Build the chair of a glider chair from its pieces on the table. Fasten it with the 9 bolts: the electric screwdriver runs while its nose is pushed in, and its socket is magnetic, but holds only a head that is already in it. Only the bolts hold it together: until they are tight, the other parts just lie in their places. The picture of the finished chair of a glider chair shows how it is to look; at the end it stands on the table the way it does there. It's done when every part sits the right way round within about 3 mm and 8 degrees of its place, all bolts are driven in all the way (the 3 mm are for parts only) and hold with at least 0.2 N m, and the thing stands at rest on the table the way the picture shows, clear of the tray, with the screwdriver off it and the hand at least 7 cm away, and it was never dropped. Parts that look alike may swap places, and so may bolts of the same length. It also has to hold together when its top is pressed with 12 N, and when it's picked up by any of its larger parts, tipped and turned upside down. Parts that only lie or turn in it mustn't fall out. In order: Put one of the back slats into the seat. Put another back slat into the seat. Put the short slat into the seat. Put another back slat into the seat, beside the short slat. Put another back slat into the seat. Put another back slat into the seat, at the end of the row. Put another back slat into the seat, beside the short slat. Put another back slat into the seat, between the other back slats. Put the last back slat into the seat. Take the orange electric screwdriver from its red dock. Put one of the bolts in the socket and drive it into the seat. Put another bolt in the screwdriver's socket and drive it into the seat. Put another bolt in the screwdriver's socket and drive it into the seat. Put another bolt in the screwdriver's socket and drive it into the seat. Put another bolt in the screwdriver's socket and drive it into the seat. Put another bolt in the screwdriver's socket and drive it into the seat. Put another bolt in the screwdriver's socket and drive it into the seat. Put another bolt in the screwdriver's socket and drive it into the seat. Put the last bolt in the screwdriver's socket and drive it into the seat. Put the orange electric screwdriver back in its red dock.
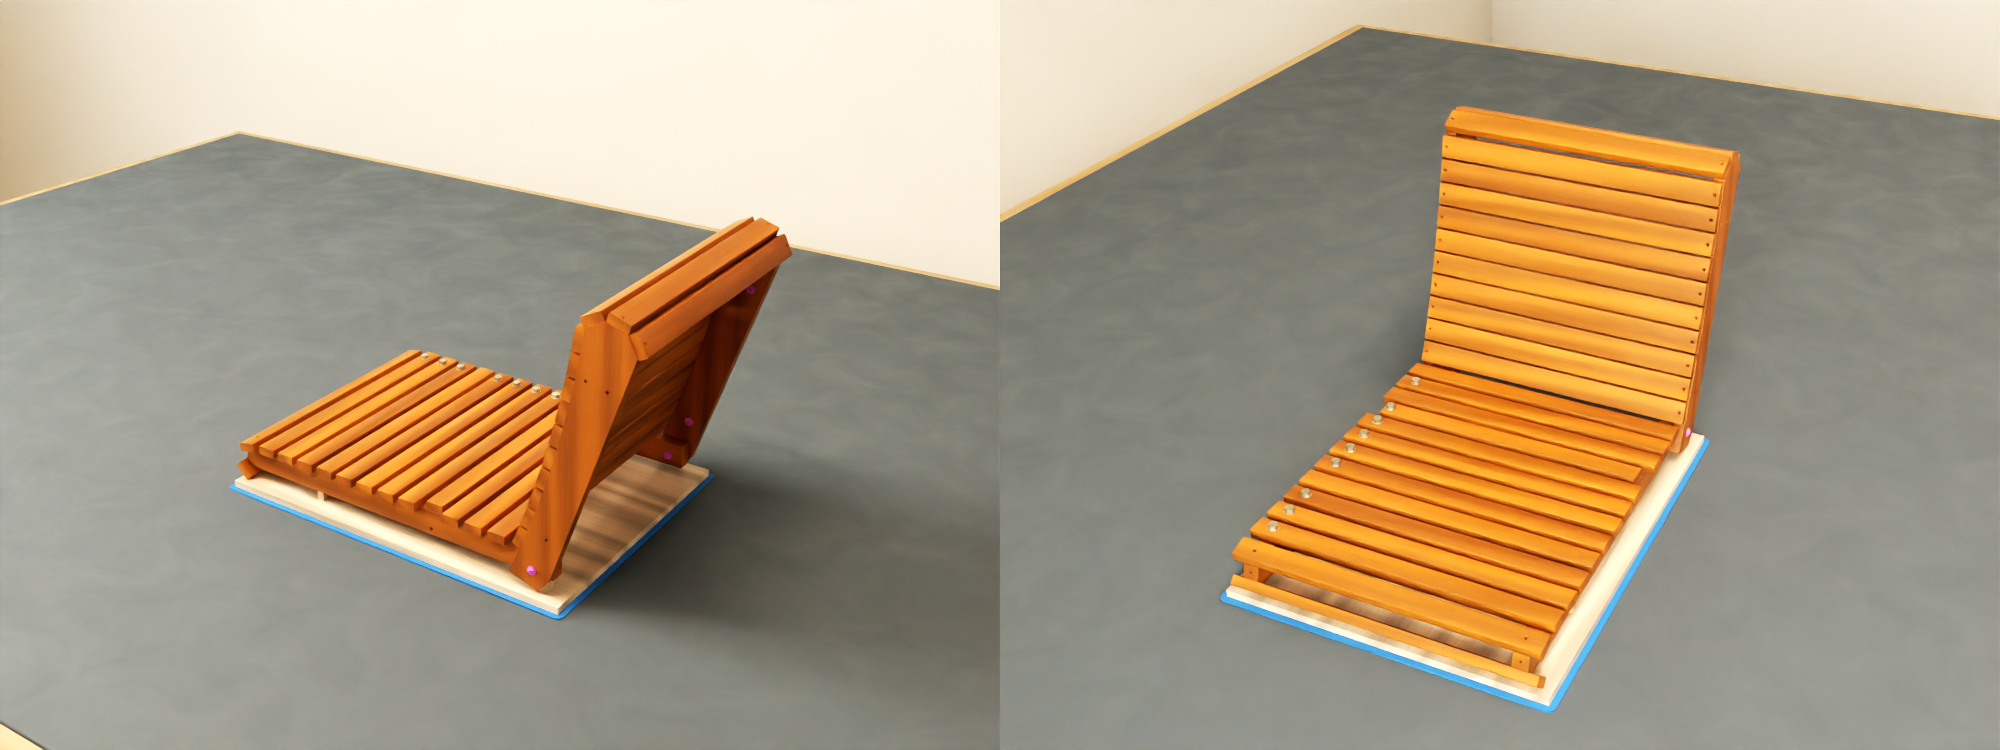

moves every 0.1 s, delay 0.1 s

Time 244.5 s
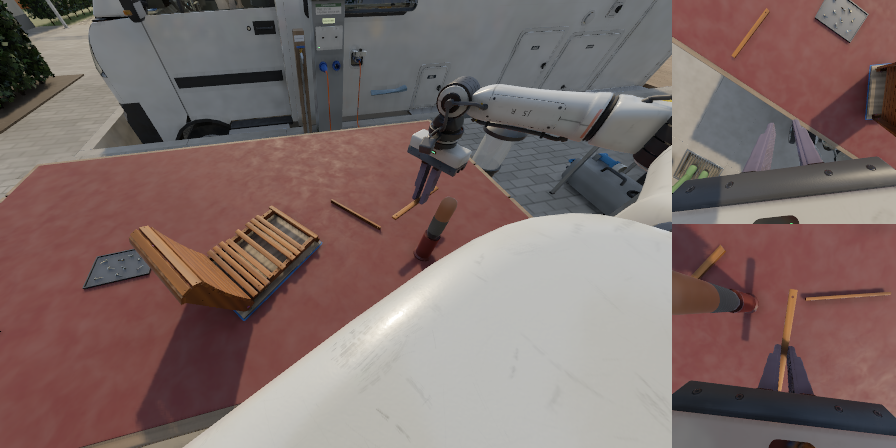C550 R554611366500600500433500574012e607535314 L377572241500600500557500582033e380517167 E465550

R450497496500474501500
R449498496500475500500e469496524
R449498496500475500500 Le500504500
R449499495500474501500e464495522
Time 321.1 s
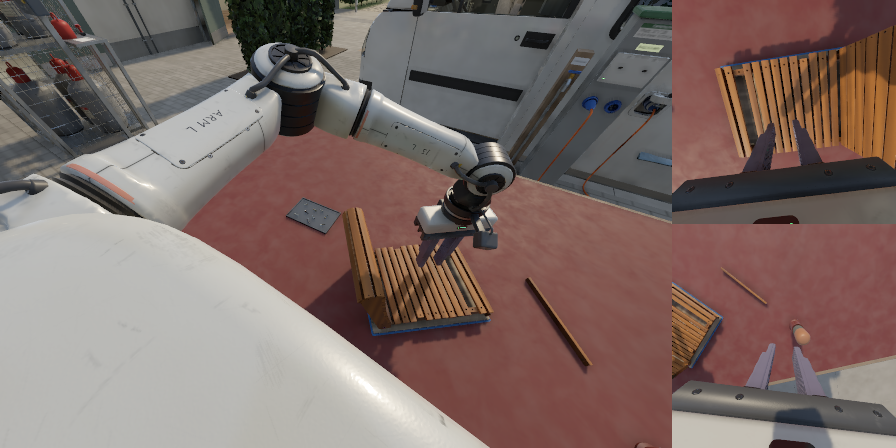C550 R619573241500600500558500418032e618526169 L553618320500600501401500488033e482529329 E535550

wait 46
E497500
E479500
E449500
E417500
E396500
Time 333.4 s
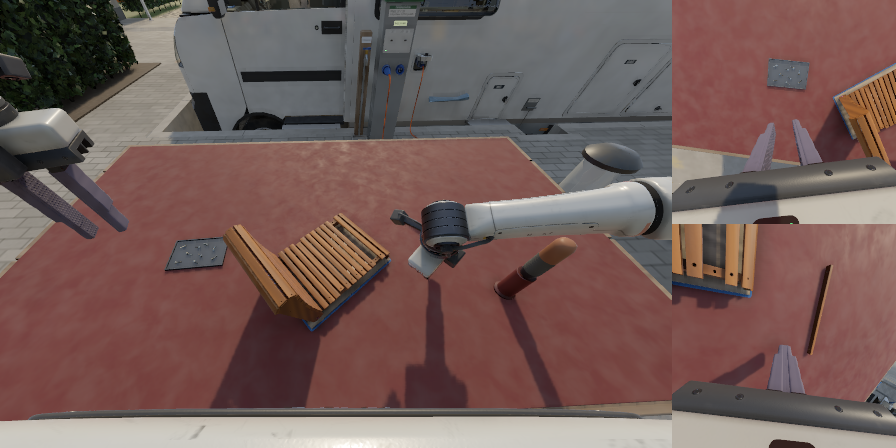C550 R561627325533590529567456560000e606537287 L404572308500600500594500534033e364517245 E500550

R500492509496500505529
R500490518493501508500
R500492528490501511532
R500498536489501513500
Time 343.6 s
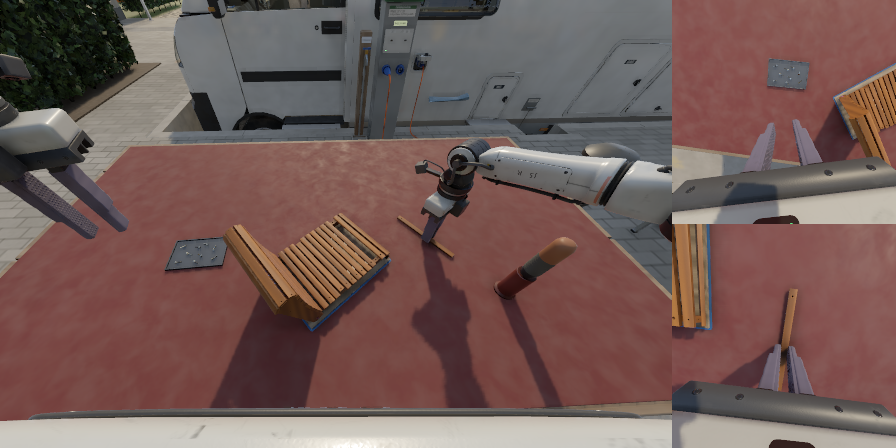C550 R565632349500600500575500567012e603542289 L404572308500600500594500534033e364517245 E500550

R494482500500482500500e501488501
R491480499500475500500 Le500499499
R487479499500470500500e497490502
R484480500500468500500
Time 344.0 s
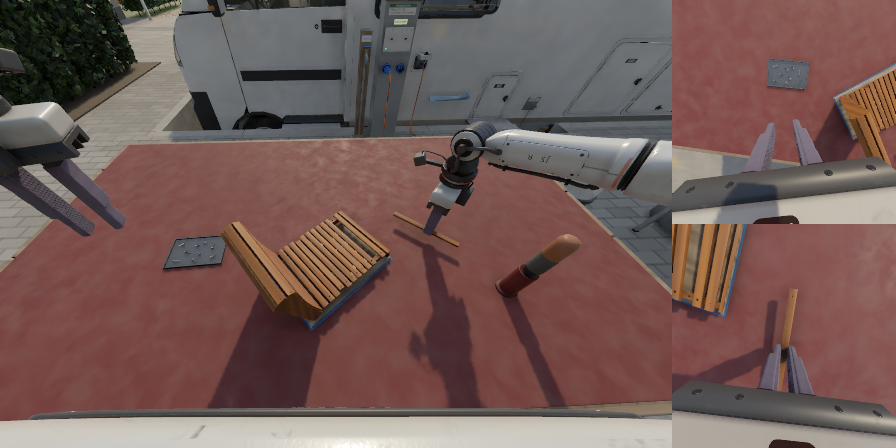C550 R563624348500600500556500583012e603537289 L404571308500600500594500535033e365516245 E500550

R482486498499467500500
R480486499499467500500
R478487498500467500500
R477488497500467500500
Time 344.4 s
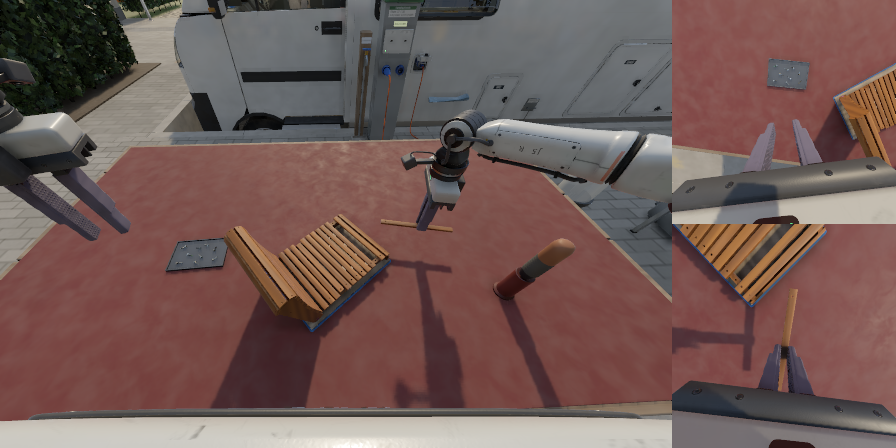C550 R553618348500600500503500600012e599536292 L404574308500600500594500534033e364517245 E500550

R476490497500467501500
R476492498500467501500
R477493498500467500500
R476493498500467500500
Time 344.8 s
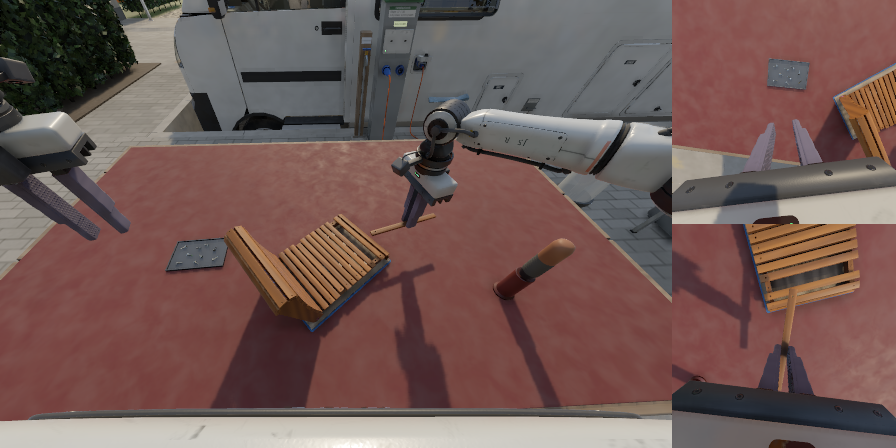C550 R543614347499600500454500589012e594535295 L404573308500600500594500534033e364517245 E500550

R475494498500467500500
R475495498500467500500
R475496498500467500500
R475498498500467500500
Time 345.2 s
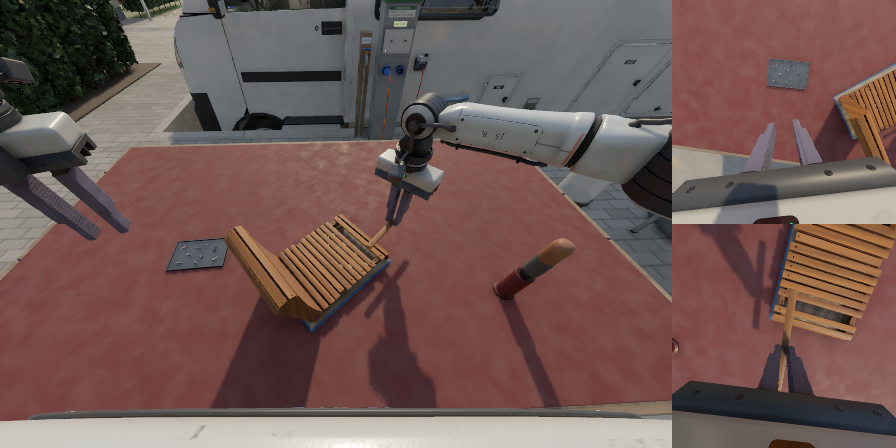C550 R534611347499600500421500561012e589535297 L404573308500600500594500534033e364517245 E500550

R475499498500467500500
R475501498500467500500
R475502499500467500500
R475504499500467500500
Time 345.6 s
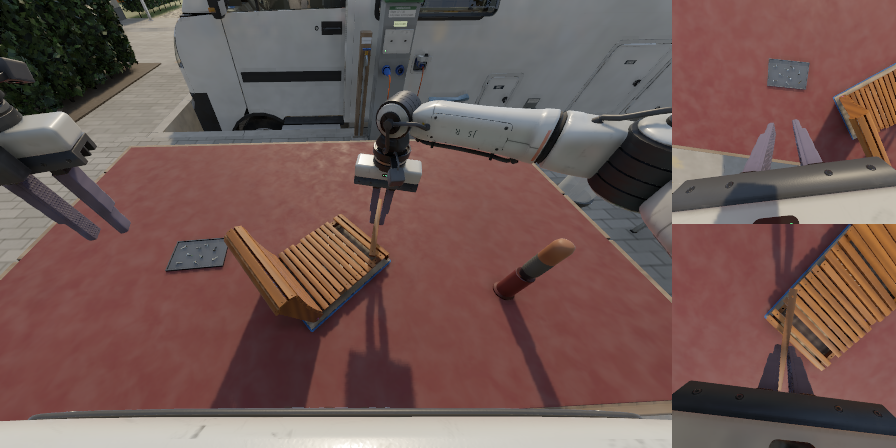C550 R521611346500600499400500509012e579535301 L404573308500600500594500534033e364517245 E500550

R475507499500467500500
R477511499501467501500
R482514499501468501500
R487516499501471500500
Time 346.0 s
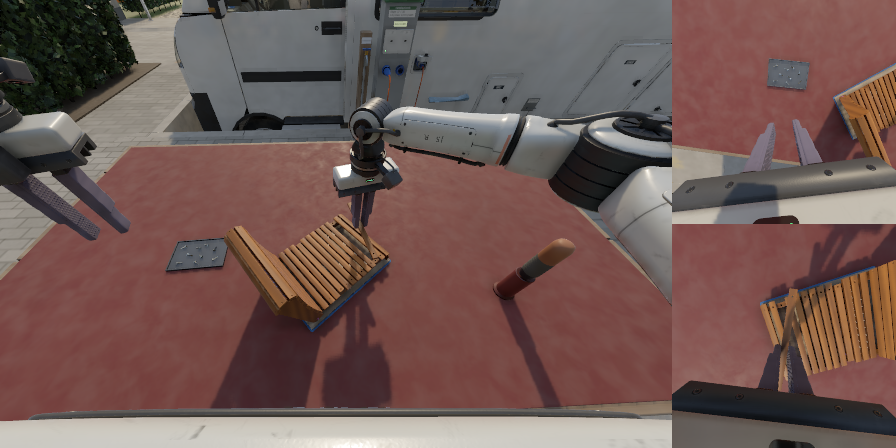C550 R511615345500600499408499460012e571538303 L404573308500600500594500534033e365517245 E500550

R491517499500477500500
R495515499500484500500
R498510499500492500500
R500506500
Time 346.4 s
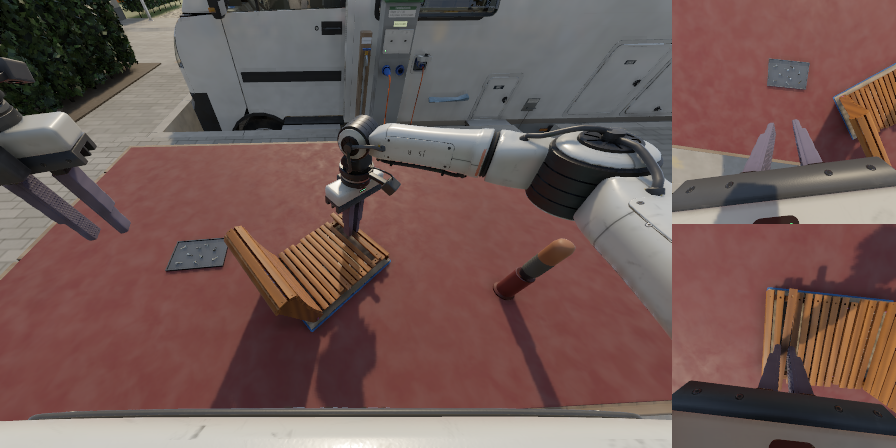C550 R507621345500600499424499435012e569541303 L404573308500600500594500534033e365517245 E500550

R500502500500499500500
hold
R500500500
hold
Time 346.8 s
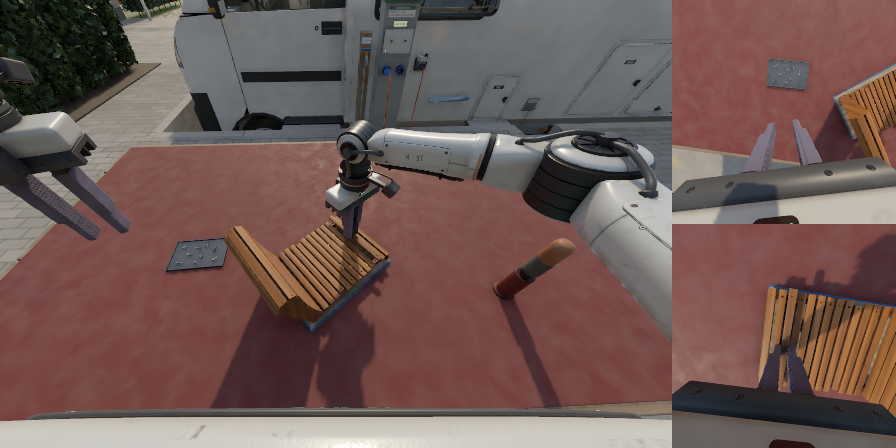C550 R507622345500600499426499433012e568542303 L404573308500600500594500534033e364517245 E500550

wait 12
R500501500
R500503500
R499505500
R499507500
R500506500
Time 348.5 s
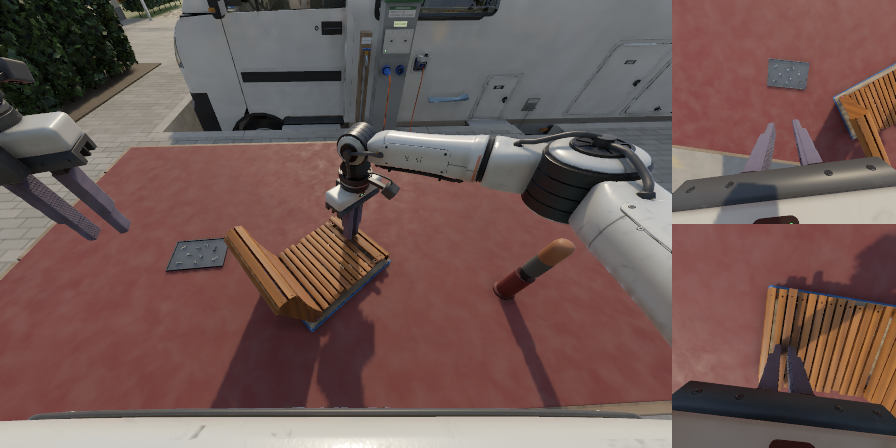C550 R507624345500600499425499433012e568542303 L404573308500600500594500534033e364517245 E500550

R500504500
R500502500
hold
hold
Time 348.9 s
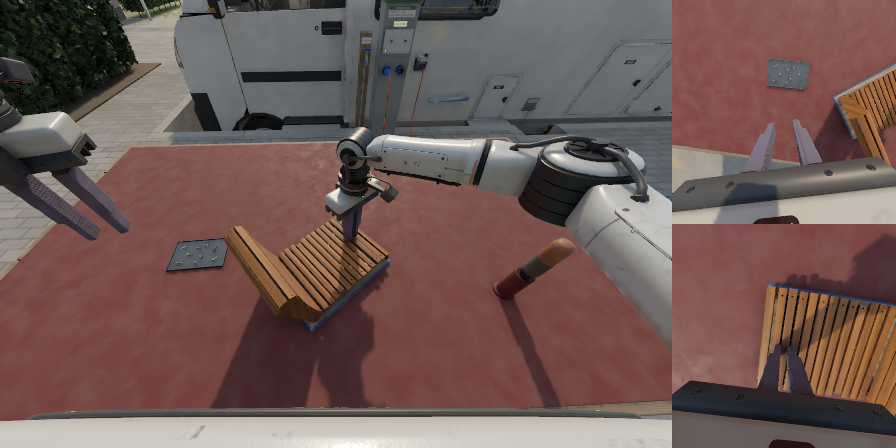C550 R507626345500600499425499433012e568544303 L404573308500600500594500534033e364517245 E500550

R500500500
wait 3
R499500500
R498500500
hold
hold
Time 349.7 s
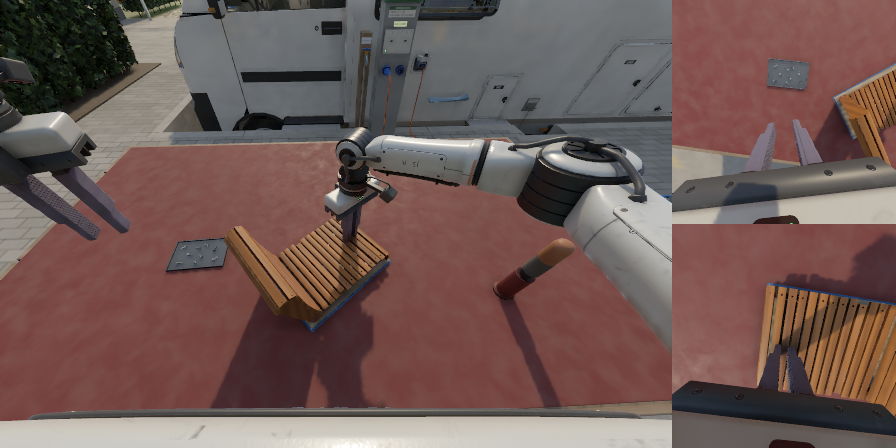C550 R507626345500600499425499433012e567544303 L404573308500600500594500534033e364517245 E500550

hold
hold
hold
hold
hold
hold
R501500500
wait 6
R500500500500500500514
R500500500500500500505
hold
hold
hold
hold
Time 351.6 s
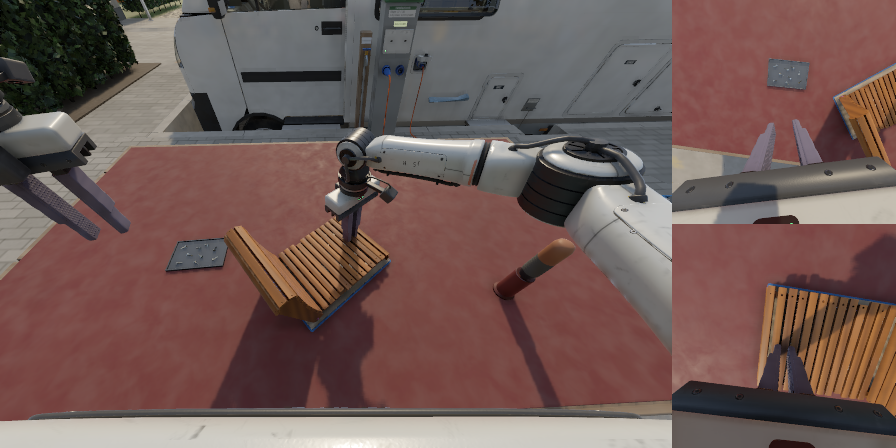C550 R507626345500600499425499433012e568544303 L404573308500600500594500534033e364517245 E500550

hold
hold
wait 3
R499498500
R498495501500500500509
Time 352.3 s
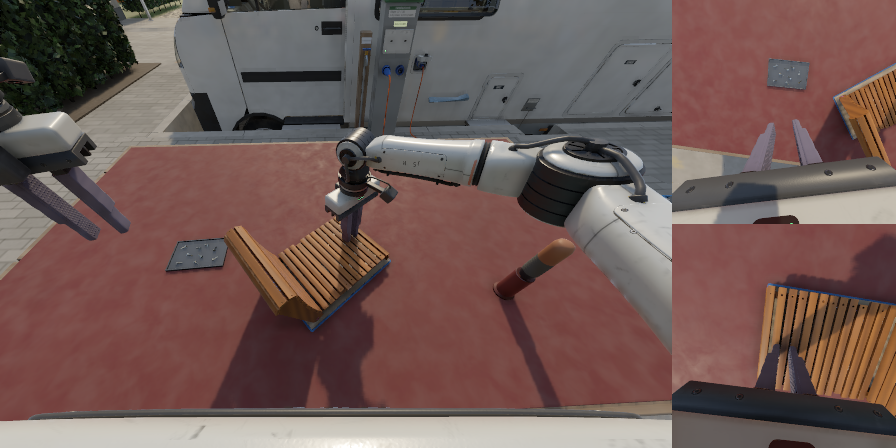C550 R507626345500600499425499433017e568544303 L404573308500600500594500534033e364517245 E500550

R496490504
R495488506500500500515
R495490506
R497493504
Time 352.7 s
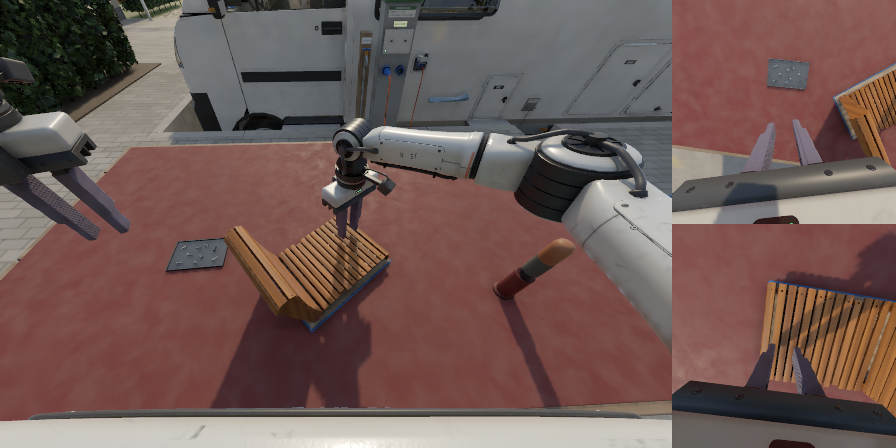C550 R505621347500600499425499433032e565542303 L404573308500600500594500534033e364517245 E500550

hold
R499499501
hold
R500500500
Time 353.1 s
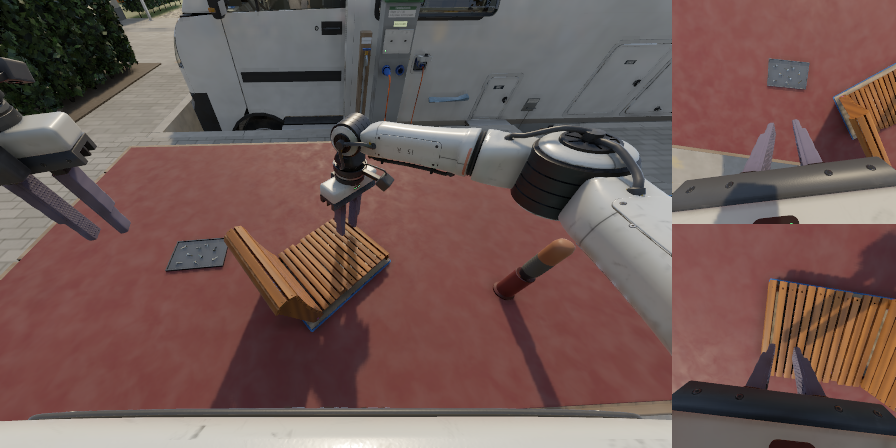C550 R504620347500600499425499433032e564541303 L404573308500600500594500534033e364517245 E500550

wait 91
E498500
E482500
E453500
E425500
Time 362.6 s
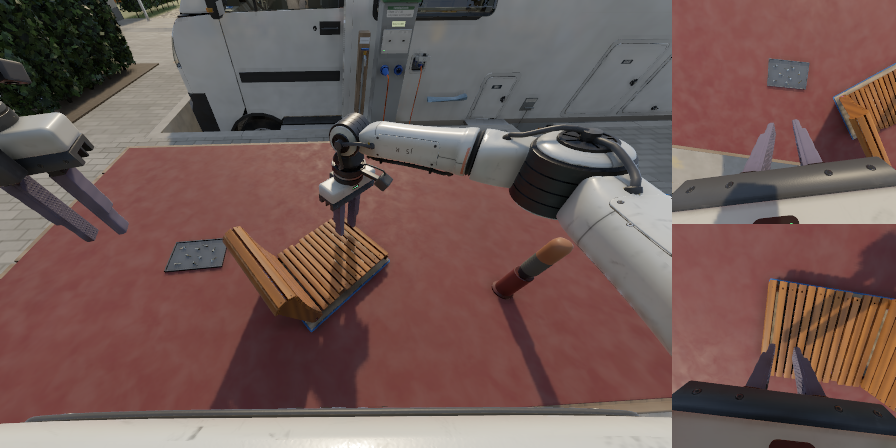C550 R502620347500600499427499432032e563541304 L403573306500600500593500536033e364517243 E499550

E412500
E422500
E449500
hold
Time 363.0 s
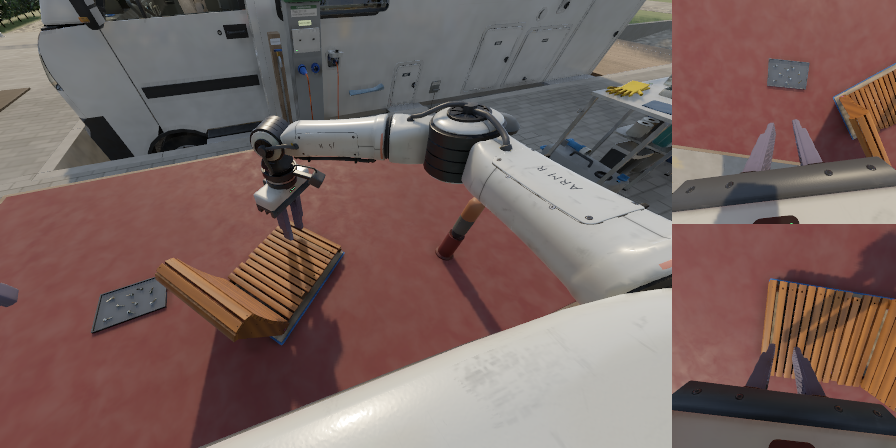C550 R464620342500600499453499412032e536541322 L383573272500600500577500564033e368517199 E480550

hold
hold
hold
hold
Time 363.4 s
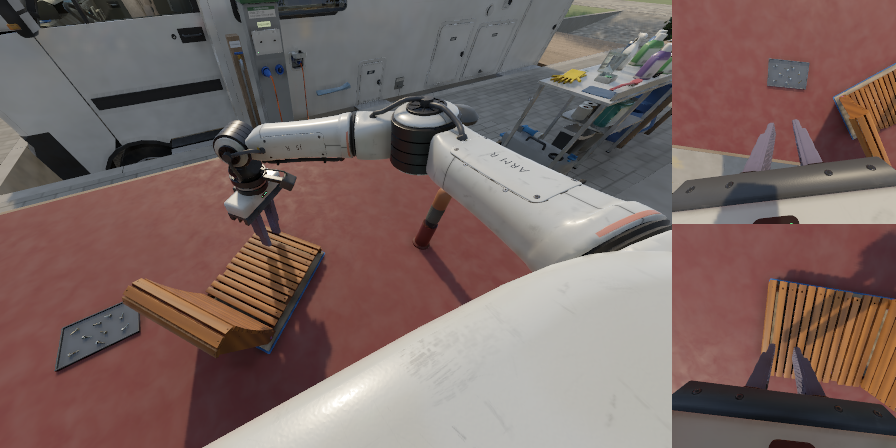C550 R455620339500600499461499408032e528541325 L380573261500600500571500571033e371517187 E475550

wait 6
R501499500500502500500
R504498500500505500500
R509495501500511500503
R515492501500519500500e516491506
R520489502500526500507
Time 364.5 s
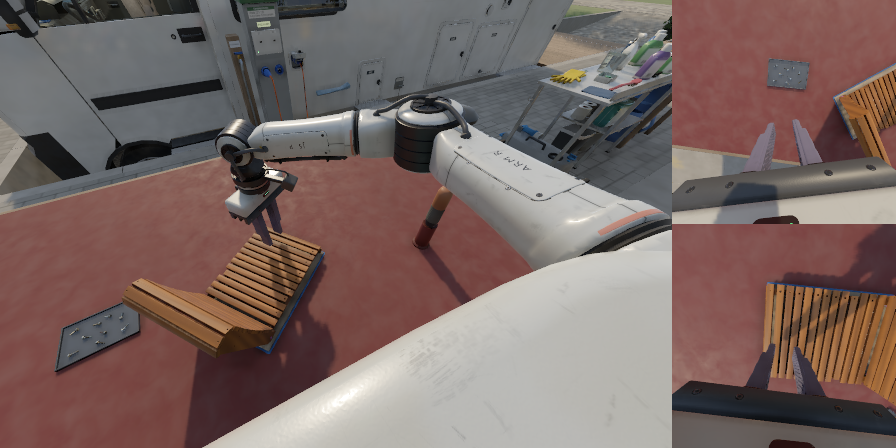C550 R457618339500600499449500414032e532539326 L380573261500600500571500571033e371517187 E475550

R524487502500530500500
R525485502500533500507
R525486502499534500500
R524486502499533500504
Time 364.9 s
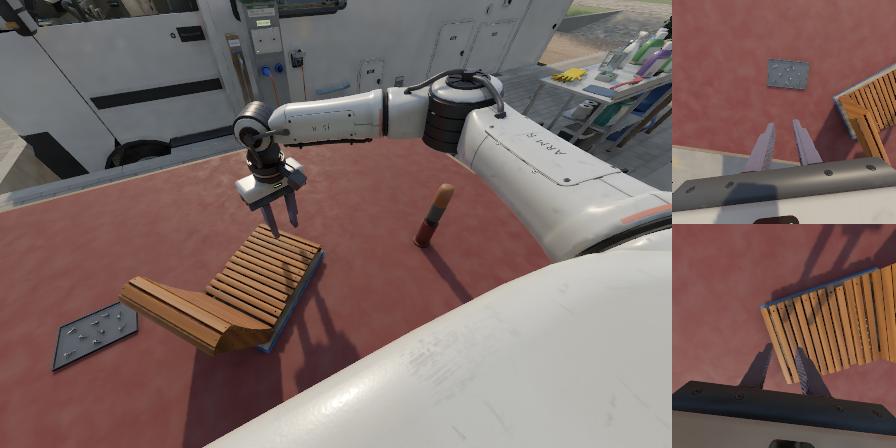C550 R466612340500600500420500440043e540534328 L380572261500600500571500571033e371516188 E475550

R525487501500533499500
R526487501500533499504
R526487501499533500500
R526487501499534500503
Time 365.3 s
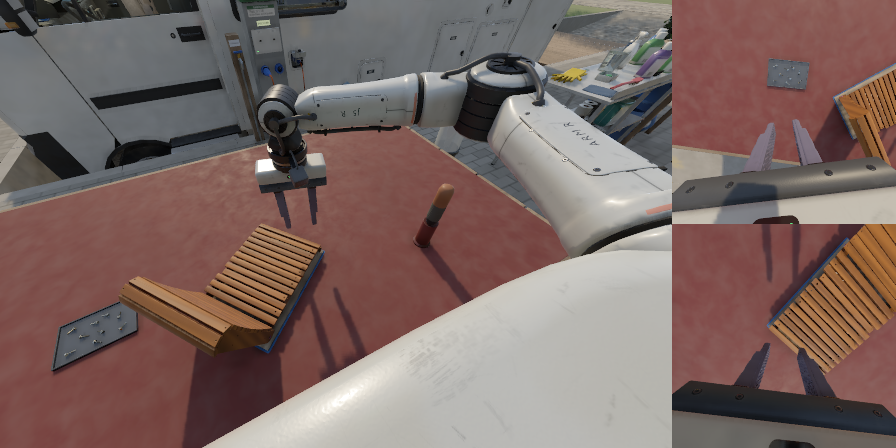C550 R479605341500600500400500492051e554530330 L380572261500600500571500571033e371516188 E475550

R525487501499534499500
R525486501500533499504
R525486500500533500500e524489497
R526486500500533500504
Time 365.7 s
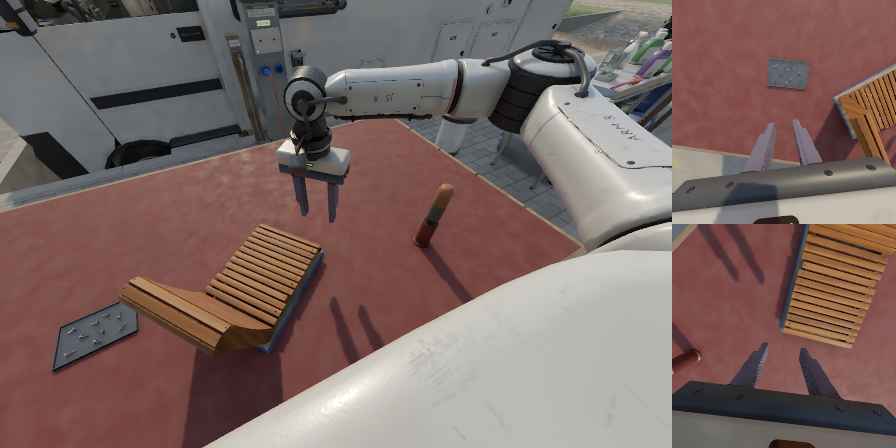C550 R489600342500600500407500536058e562528329 L380572261500600500571500571033e371516188 E475550

R526487501499533500500
R526488501499533499503
R526486502500534499500
R526486502500534500500
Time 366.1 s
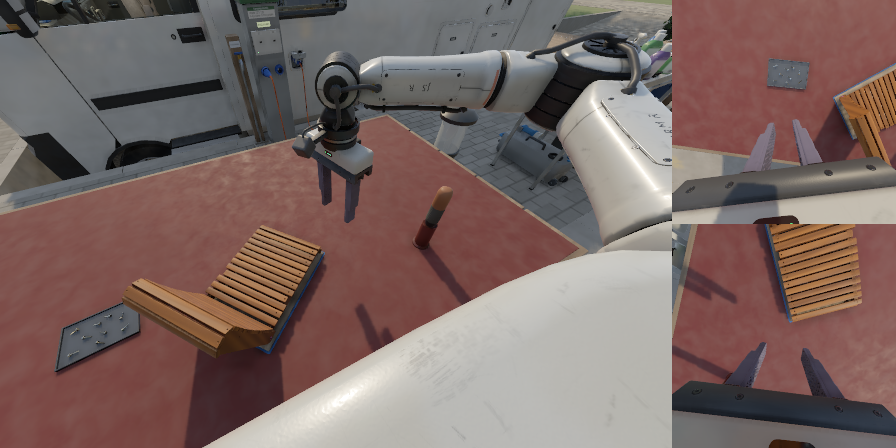C550 R500596342500600500436500577065e573526327 L380574261500600500571500571033e371517187 E475550

R526487502500533500500
R526487501499533500500
R526487500499533500500e522494489
R526487501500533500500
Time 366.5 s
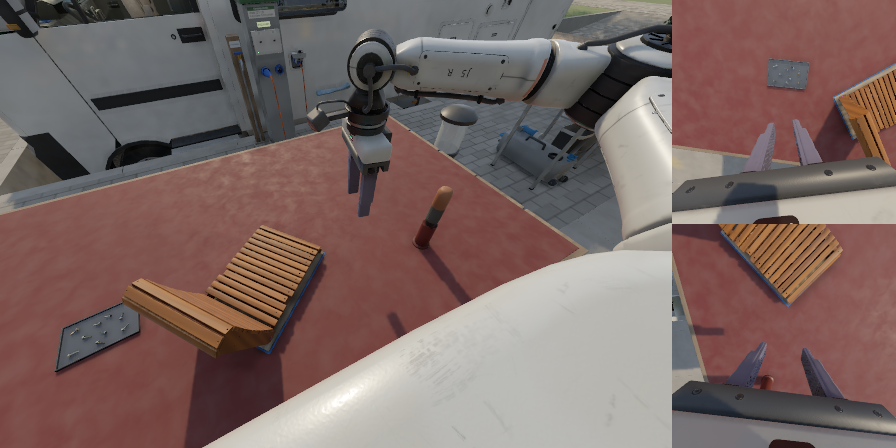C550 R512590342499600500481500598065e584524323 L380573261500600500571500571033e371517187 E475550

R526487501500533499500
R526487501500533499500
R526488501500533500500
R526488502499533500500
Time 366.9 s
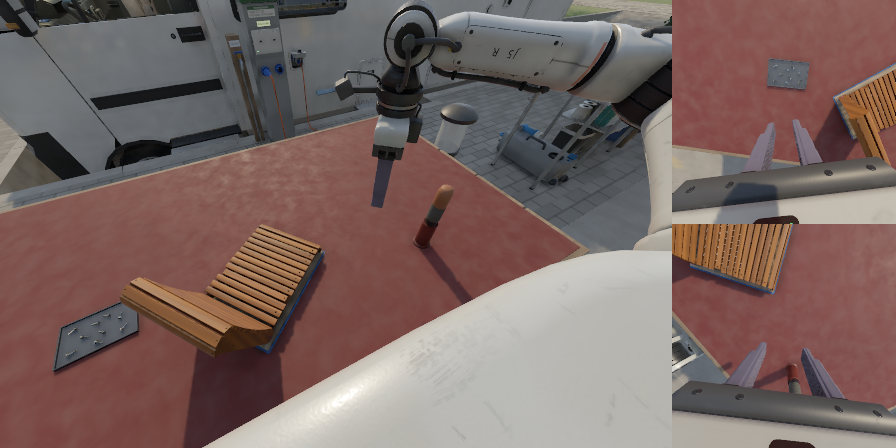C550 R523583343500600500531500595065e593522318 L380572261500600500571500571033e371516187 E475550

R527489502499533499500
R527490502500534499500e517498487
R527490501500533500500
R527490502500533500500
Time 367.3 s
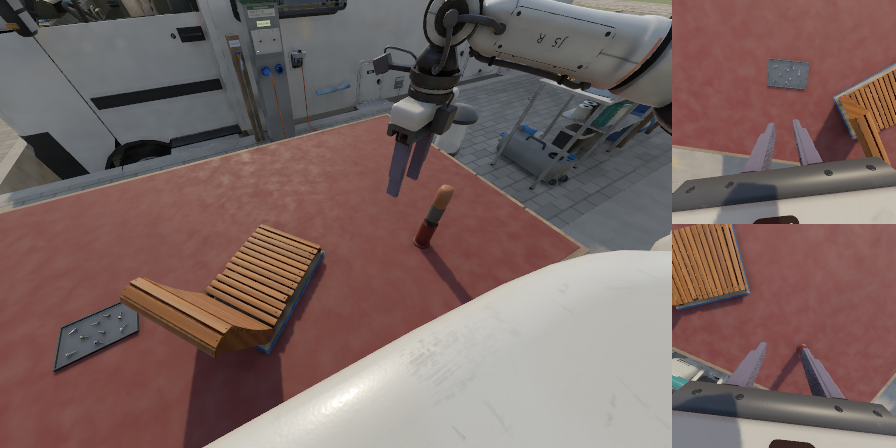C550 R536578343500600500578500563065e604522310 L380573261500600500571500571033e371517187 E475550

R527491503500533499500
R527492503500533499500
R528493502500533500500
R527497502500533500500
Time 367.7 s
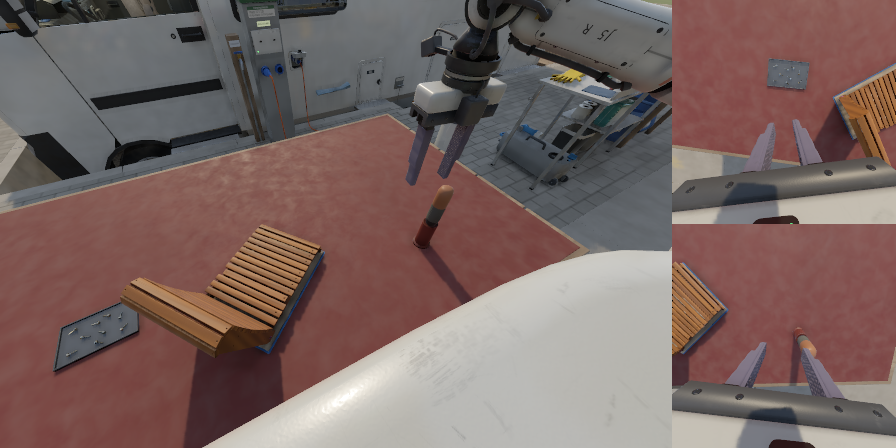C550 R546575344500600500597500524065e609524306 L380573261500600500571500571033e371517187 E475550

R525503502500532499500
R520508501500527499500
R514511500499521500500
R509511500500513500500
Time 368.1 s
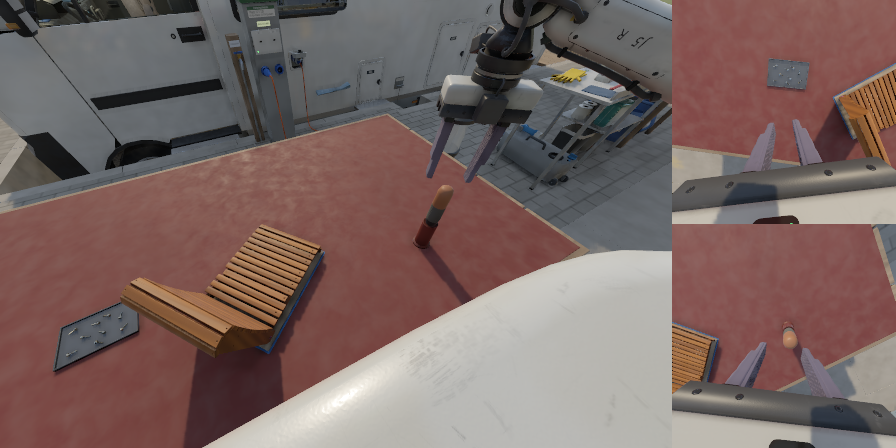C550 R557575345500600500597500478065e614527301 L380573261500600500571500571033e371517187 E475550

R504508500500506499500
R500504500500502500500
R499502500
R500501500500500500500
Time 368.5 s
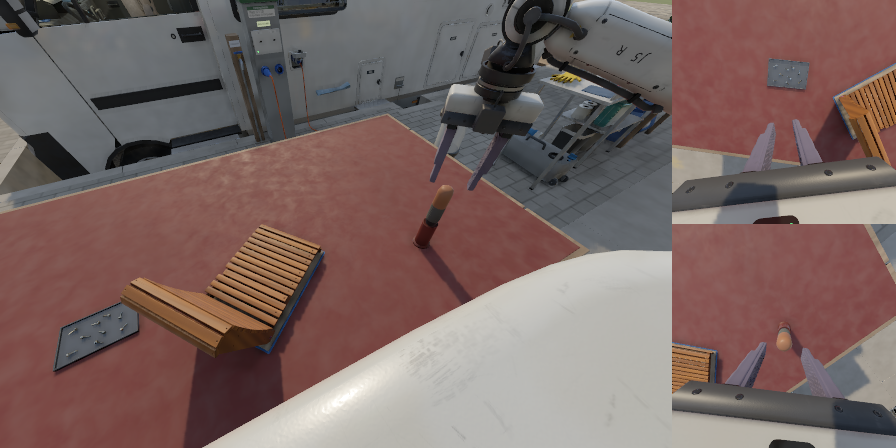C550 R559579345500600500594500465065e616529299 L380573261500600500571500571033e371517187 E475550

hold
hold
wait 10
R500503501
R500508502500500500503
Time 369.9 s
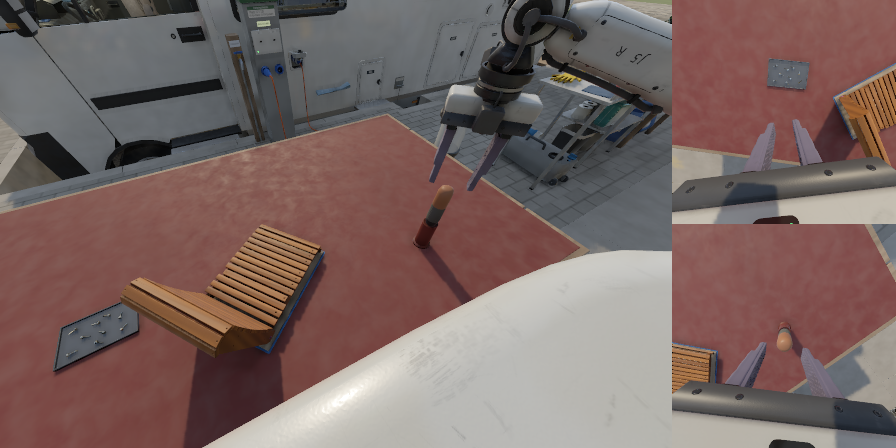C550 R559579345500600500594500465065e616529299 L380573261500600500571500571033e371517187 E475550

R501516503
R501525503500500500492
R501533502
R500537501500500500484
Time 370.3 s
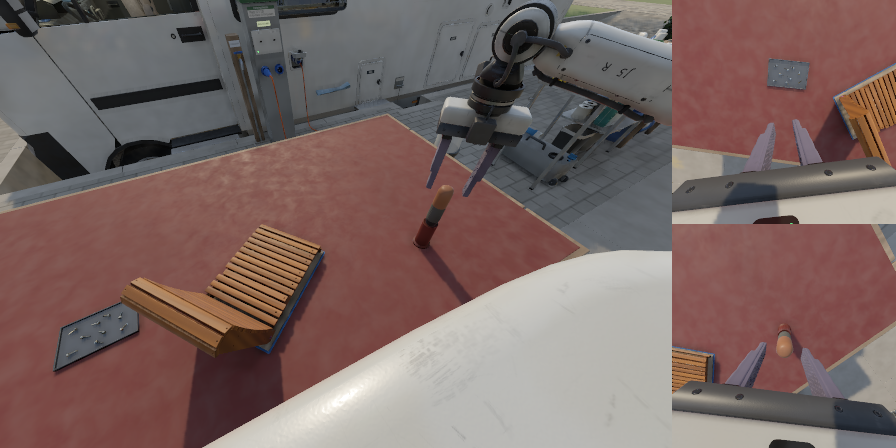C550 R559586346500600500594500465068e616530299 L380573261500600500571500571033e371517188 E475550

R501538500
R501536500501500500490
R501530500
R500521500e500499500
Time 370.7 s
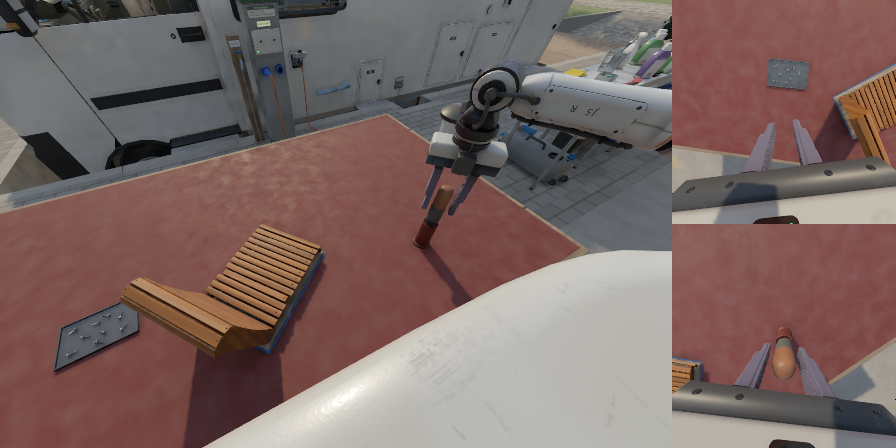C550 R559602346500600500594500465050e617533298 L380573261500600500571500571033e371517187 E475550

R500512500
R499506500
hold
R500500500
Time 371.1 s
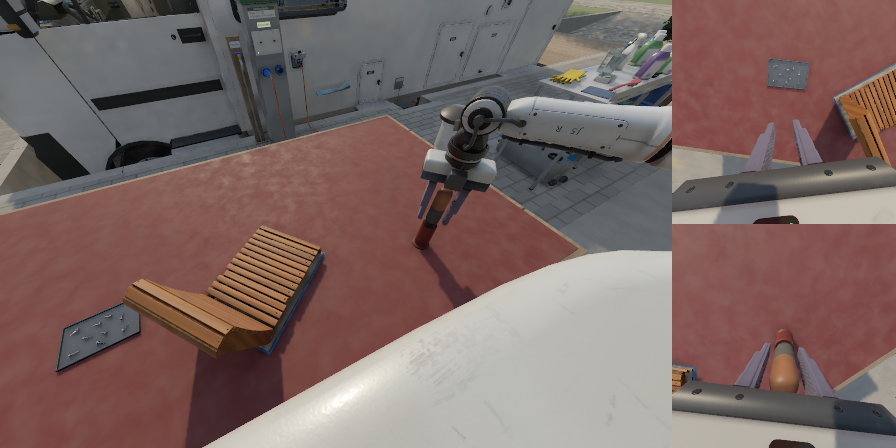C550 R559610346500600500594500465050e617534298 L380574261500600500571500571033e371517187 E475550

R500499500500500500460
R500499500500500500460
R500500500500500500460
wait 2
R500500500500500500466
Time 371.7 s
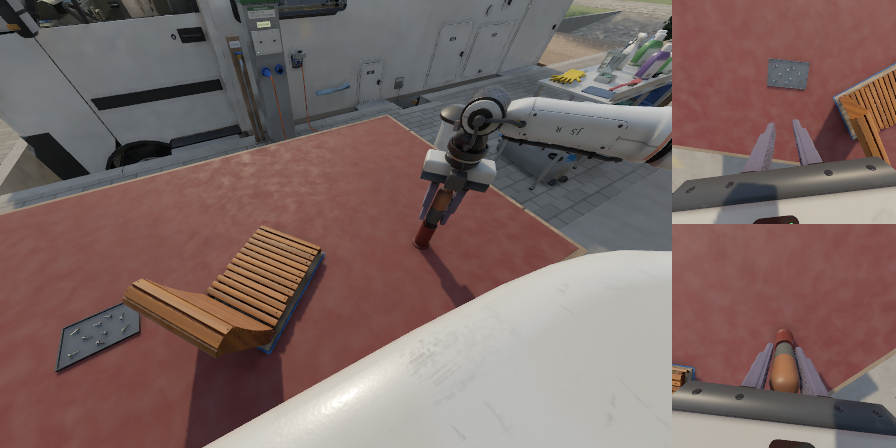C550 R560610346500600500594500465033e617534298 L380574261500600500571500571033e371517187 E475550

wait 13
L500501500500500500505
R500497500 L499504501
R499493500 L499509503500500500522
R499485500 L498517506
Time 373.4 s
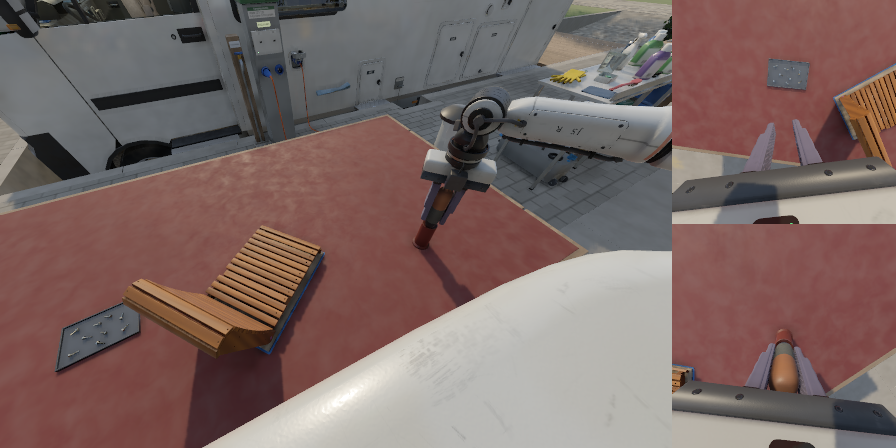C550 R560609346500600500594500465034e617534298 L380575262500600500571500571033e371517187 E475550

R499478500 L497525508500499500540
R499472500 L496532510500499500526
R499469500 L497535511501499500522e496511510
R500469500 L497536511501499500500
